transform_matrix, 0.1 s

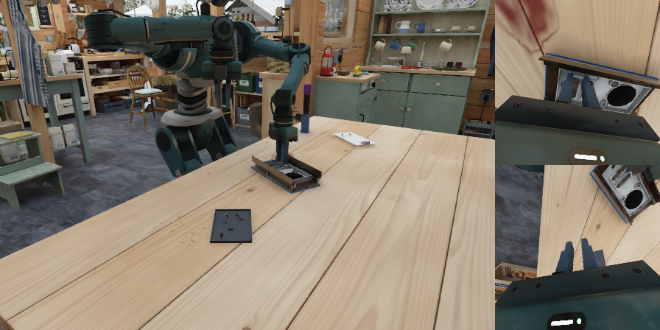R 331 -290 252, 0 0 -100, 87 50 0, 16. L 429 -92 40, 0 -1 -100, 89 -46 0, 17. Base. Camera 935 -1063 436, -52 77 -36, 83 56 0
right matrix: -0.499 0.867 0.002 0.331 0.867 0.499 -0.001 -0.290 -0.002 0.001 -1.000 0.252; gripper: 0.016
left matrix: 0.456 0.890 -0.002 0.429 0.890 -0.456 -0.005 -0.092 -0.005 0.001 -1.000 0.040; gripper: 0.017
base: 0.000 0.000 0.000

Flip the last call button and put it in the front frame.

left matrix: 0.457 0.890 -0.001 0.429 0.890 -0.457 -0.005 -0.092 -0.005 0.001 -1.000 0.037; gripper: 0.000
